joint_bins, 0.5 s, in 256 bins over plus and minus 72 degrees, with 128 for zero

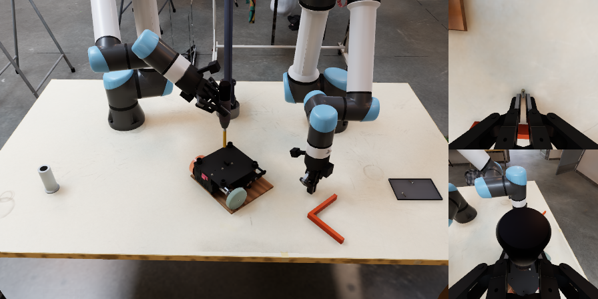R joints 15 -10 124 142 45 -53, 420 -8 318, 14 77 -63, 98 -17 0, 33. L joints 1 8 136 146 92 46, 454 286 28, 3 2 -100, -70 71 0, 8. Camera 1334 13 937, -76 -2 -65, -2 100 0

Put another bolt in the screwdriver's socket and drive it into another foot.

128 128 128 128 128 128 69 128 128 128 129 128 128 0
